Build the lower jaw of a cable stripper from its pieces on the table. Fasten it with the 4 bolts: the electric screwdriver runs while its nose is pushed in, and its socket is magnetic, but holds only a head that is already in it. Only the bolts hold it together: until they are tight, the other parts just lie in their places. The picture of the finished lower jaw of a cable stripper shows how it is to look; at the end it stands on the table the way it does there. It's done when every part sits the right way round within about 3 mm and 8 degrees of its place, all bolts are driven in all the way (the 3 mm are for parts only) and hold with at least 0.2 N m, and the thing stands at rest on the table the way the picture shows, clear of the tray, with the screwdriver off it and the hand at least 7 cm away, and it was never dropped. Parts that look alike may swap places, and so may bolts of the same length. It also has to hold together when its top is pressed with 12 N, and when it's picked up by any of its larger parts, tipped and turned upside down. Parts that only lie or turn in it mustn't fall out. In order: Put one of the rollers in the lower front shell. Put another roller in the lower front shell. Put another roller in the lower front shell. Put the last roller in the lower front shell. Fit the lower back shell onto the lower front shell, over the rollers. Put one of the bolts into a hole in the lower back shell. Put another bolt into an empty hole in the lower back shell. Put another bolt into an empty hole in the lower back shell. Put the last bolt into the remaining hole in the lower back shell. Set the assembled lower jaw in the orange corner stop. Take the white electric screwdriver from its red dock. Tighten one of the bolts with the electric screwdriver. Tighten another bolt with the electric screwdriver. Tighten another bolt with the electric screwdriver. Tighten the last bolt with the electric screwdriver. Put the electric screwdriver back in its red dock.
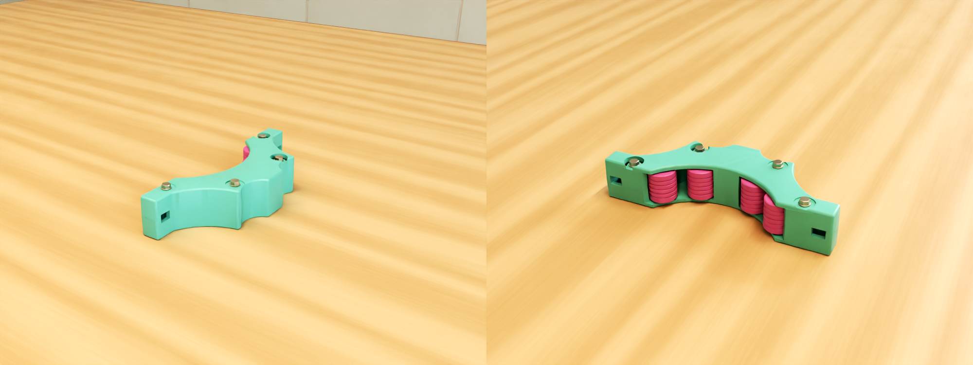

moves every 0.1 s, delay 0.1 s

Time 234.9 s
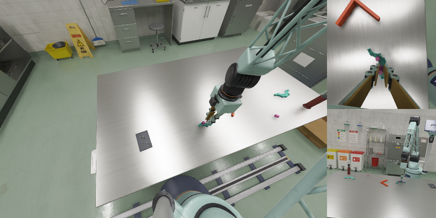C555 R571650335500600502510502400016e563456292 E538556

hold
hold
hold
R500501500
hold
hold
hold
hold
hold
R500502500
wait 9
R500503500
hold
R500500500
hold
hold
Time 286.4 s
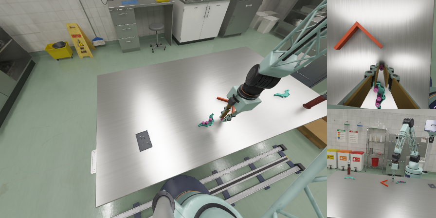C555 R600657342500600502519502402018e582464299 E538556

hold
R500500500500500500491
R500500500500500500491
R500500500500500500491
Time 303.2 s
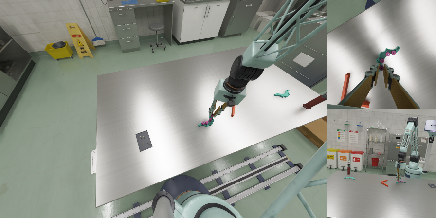C555 R580650346501600501405501532016e568459296 E538556

hold
R500500500
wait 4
R500501500
hold
hold
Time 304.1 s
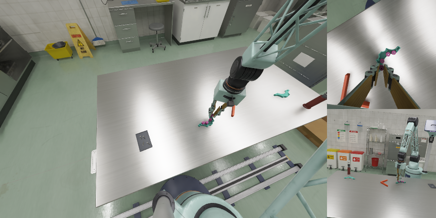C555 R580651346501600501405501532016e568459297 E538556

hold
hold
hold
R500501500
hold
hold
hold
R500502500
hold
hold
hold
hold
hold
R500503500
R500504500
R500500500
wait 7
R500499500
hold
hold
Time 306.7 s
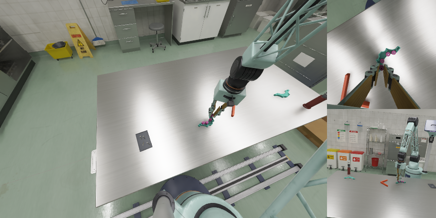C555 R580651346501600501405501532016e568459297 E538556

R499501500
R499502500
R500502500
R500502500
hold
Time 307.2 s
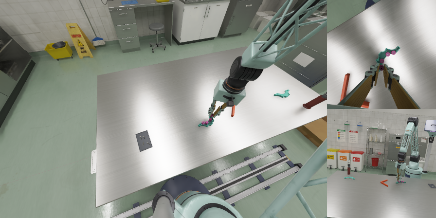C555 R580651346501600501405501532016e568459297 E538556

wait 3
R500501500
R500500500
R501499500
hold
R501501500
R500503500
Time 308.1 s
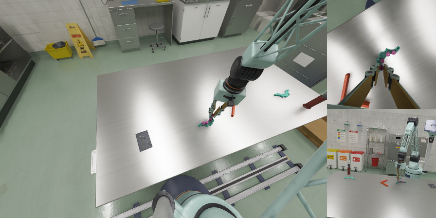C555 R580651346501600501405501532016e568459297 E538556

hold
R500500500
hold
hold
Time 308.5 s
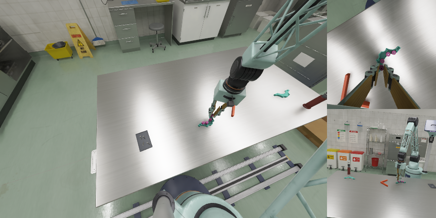C555 R580651346501600501405501532016e568459297 E538556

hold
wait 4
R500499500
hold
R499499499
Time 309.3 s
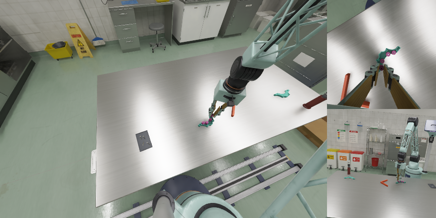C555 R580651346501600501405501532016e568459297 E538556

R499501499
R500502500
R500503500
R500500500
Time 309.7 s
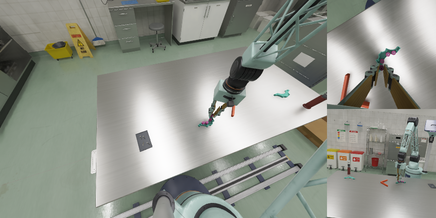C555 R580651346501600501405501532016e568459297 E538556

hold
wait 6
R500499500
hold
R500499501
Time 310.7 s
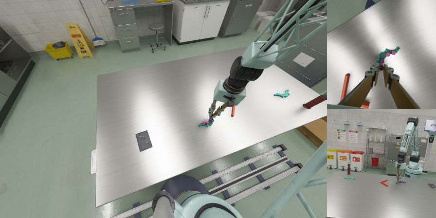C555 R580651346501600501405501532016e568459297 E538556

hold
R500502501
R501503501
hold
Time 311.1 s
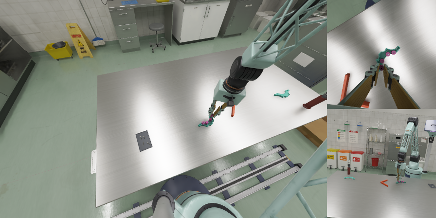C555 R580651346501600501405501532016e568459297 E538556

R500500500
hold
hold
hold
R500501500
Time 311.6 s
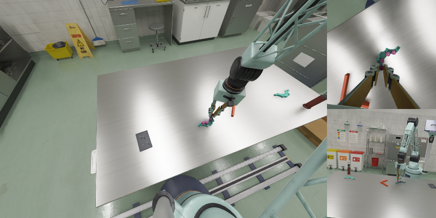C555 R580651347501600501405501532016e568460297 E538556

R500503500
R500504500
R500504500
R500504500
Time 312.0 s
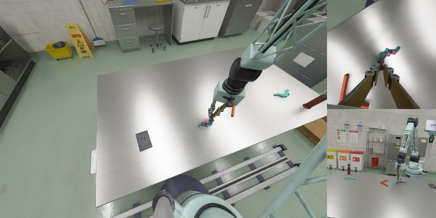C555 R580653347501600501405501532016e568460298 E538556

R500504500
R500504499
R500504499
R500505500
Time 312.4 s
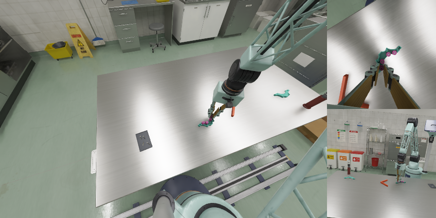C555 R580654347501600501405501532016e569461300 E538556

R500504500
R500504500
R500503500
R500503500
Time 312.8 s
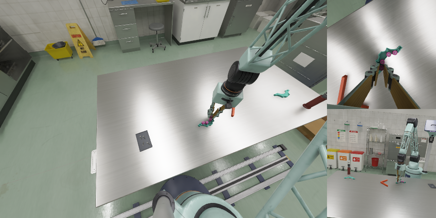C555 R580656346501600501405501532016e569462301 E538556

hold
hold
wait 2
R500501500500500499514
R500501500500500499510
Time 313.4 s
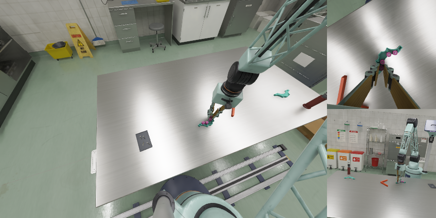C555 R580656346501600501405501532016e569463302 E538556

hold
hold
hold
hold
hold
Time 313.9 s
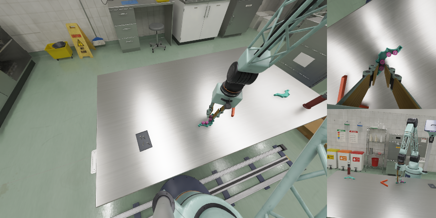C555 R580657346502600501405502532026e569463302 E538556

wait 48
R500498500
R500492500
R500485500500501500500
R501479500500504500500
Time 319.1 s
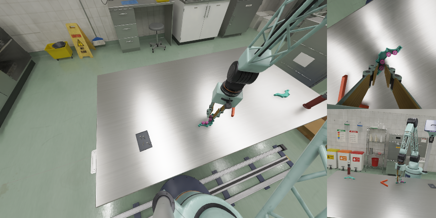C555 R580655346502600501405502532026e569462301 E538556

R504478502500508501500
R513479505500512501500
R522483509499515500540
R529487511499517500540
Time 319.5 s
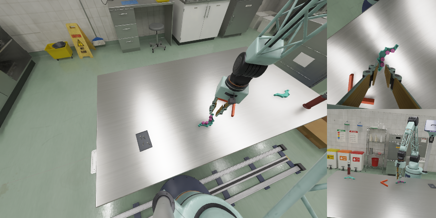C555 R582646347502600501410501543027e568457293 E538556

R532491512500518500540
R533494511500518500540
R533495512500518499540
R533497513500518498540
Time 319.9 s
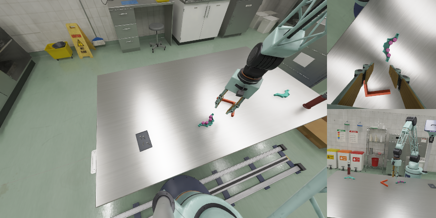C555 R595641352500600500424500565069e575457291 E538556

R533498512500518499540
R533499512500517499540
R533499512500517498540
R533500512500518498539
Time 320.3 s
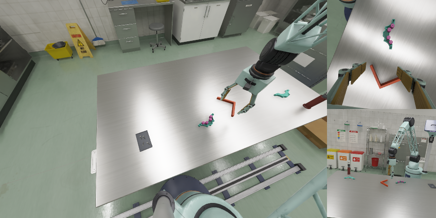C555 R610640357500600499444501583127e583460293 E538556

R534501512500518498500
R534500512501517499500
R533499512501517499500
R534500512501518498500
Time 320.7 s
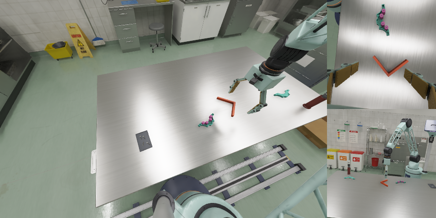C555 R624640362500600499469501595165e591464296 E538556

R533501512500518498500
R533500512500517498500
R533501512501517499500
R534501513501518499500
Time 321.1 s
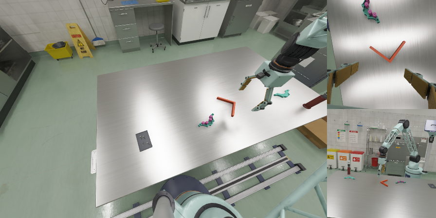C555 R639640368500600498496502600166e599469299 E538556

R534501512500517499500
R533501513500517498500
R533500512501518498500
R532500512501518498500
